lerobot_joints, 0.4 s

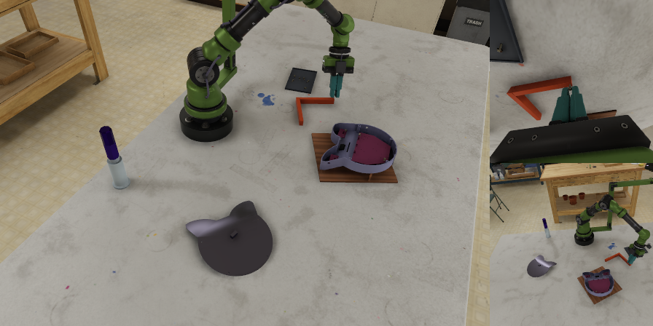R joints -38 42 19 91 -55 75 116, 329 300 45, 15 -31 -94, 90 44 0, 6. Camera 542 -841 811, -31 64 -70, 90 44 1
{"j1.pos": -37.6, "j2.pos": 41.9, "j3.pos": 19.1, "j4.pos": 91.2, "j5.pos": -55.2, "j6.pos": 74.8, "j7.pos": 115.9, "grip.pos": 6}

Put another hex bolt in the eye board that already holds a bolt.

{"j1.pos": -34.6, "j2.pos": 34.9, "j3.pos": 20.2, "j4.pos": 92.2, "j5.pos": -54.3, "j6.pos": 79.1, "j7.pos": 107.6, "grip.pos": 4}
